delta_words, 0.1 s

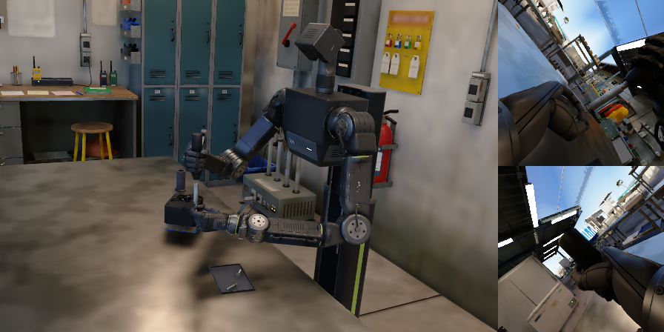R -92 379 1342, 72 -9 -68, -69 -15 -71, 0, tips 30 52 88, 16 29 62, 4 29 63, -7 23 59, -17 23 58. L -130 545 1382, -72 -17 67, 68 -2 73, 0, tips 16 -35 90, 16 -45 91, 5 -38 53, -9 -36 47, -18 -35 43. Base. Camera 699, 2 28 96, 100 -6 0

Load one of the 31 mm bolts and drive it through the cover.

R right 0 tipaway 0t498511493i502510482m500506478r499511483l498511480 L right 1 up 2 away 1t501488493i503514488m500500500r500500500l501501501 B500500500
